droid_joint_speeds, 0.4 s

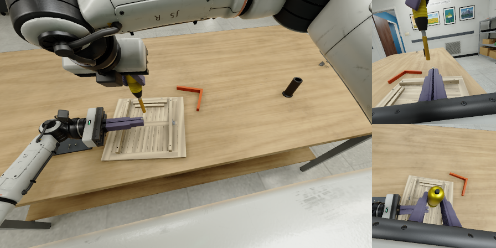R joints 105 1 -91 96 -110 97 -78, 492 53 272, 58 -9 -81, -15 -99 0, 32. L joints 28 33 -33 72 -52 74 -95, 479 76 109, 0 -100 -9, -100 0 0, 2. Torso joints 342. Base. Head -12 55. Camera 140 -14 540, 56 -12 -82, -21 -98 0

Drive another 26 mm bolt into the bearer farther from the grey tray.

[0.00, -0.13, -0.02, -0.04, 0.01, 0.09, 0.17, 1.00, 0.00, 0.00, 0.00, 0.00, 0.00, 0.00, 0.00, 1.00, 0.000, 0.000, 0.000, 0.000, 0.00, 0.00]
